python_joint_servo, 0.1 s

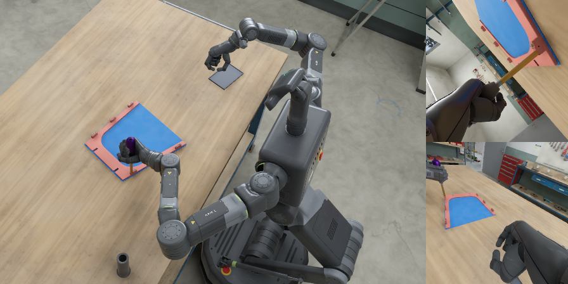R joints 78 78 -53 115 100 -66 22, 452 -274 193, -12 33 -94, 94 35 0, 0, tips 18 36 107, 18 58 108, 6 43 74, -10 40 66, -22 39 59. L joints 84 59 -92 121 -8 -61 1, 599 266 154, 80 58 -10, -57 81 15, 0, tips 36 -63 103, 20 -35 71, 5 -34 71, -9 -30 66, -21 -29 65. Torso joints 189. Base. Camera 1 1078 1631, 17 -57 -80, -89 -43 12
right.servo_j([1.363, 1.356, -0.925, 2.003, 1.738, -1.152, 0.381])
right.gripper.move(0.000)
right.move_thumb(0.018, 0.036, 0.107)
right.move_index(0.018, 0.058, 0.108)
right.move_middle(0.006, 0.043, 0.074)
right.move_ring(-0.010, 0.040, 0.066)
right.move_little(-0.022, 0.039, 0.059)
left.servo_j([1.466, 1.032, -1.600, 2.115, -0.133, -1.069, 0.016])
left.gripper.move(0.000)
left.move_thumb(0.036, -0.063, 0.103)
left.move_index(0.020, -0.035, 0.071)
left.move_middle(0.005, -0.034, 0.071)
left.move_ring(-0.009, -0.030, 0.066)
left.move_little(-0.021, -0.029, 0.065)
torso.move(0.189)
base.move(0.000, 0.000, 0.000)

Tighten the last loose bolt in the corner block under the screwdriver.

right.servo_j([1.365, 1.356, -0.925, 2.003, 1.738, -1.153, 0.382])
right.move_thumb(0.018, 0.036, 0.106)
right.move_middle(0.006, 0.043, 0.075)
right.move_little(-0.021, 0.039, 0.059)
left.servo_j([1.468, 1.035, -1.600, 2.120, -0.133, -1.065, 0.012])
left.move_thumb(0.034, -0.065, 0.102)
left.move_index(0.021, -0.043, 0.057)
left.move_middle(0.005, -0.043, 0.058)
left.move_ring(-0.010, -0.043, 0.057)
left.move_little(-0.021, -0.039, 0.046)
